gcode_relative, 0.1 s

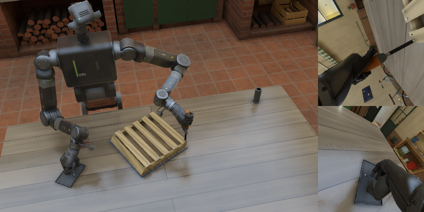R 447 -160 20, 4 -4 -100, 67 -74 5, 2, tips 17 34 106, 18 59 108, 7 44 74, -10 40 66, -21 39 60. L 402 515 204, 12 94 -32, -98 15 8, 0, tips 65 -96 78, 21 -30 71, 6 -28 60, -11 -27 53, -28 -37 67. Base. Camera 1530 158 1415, -72 11 -68, 18 98 -4

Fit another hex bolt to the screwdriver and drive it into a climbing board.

T1 G91 G1 X0.0 Y0.0 Z0.0 A0.0 B0.0 C0.0 S2.6
T2 G91 G1 X1.4 Y-2.0 Z-0.2
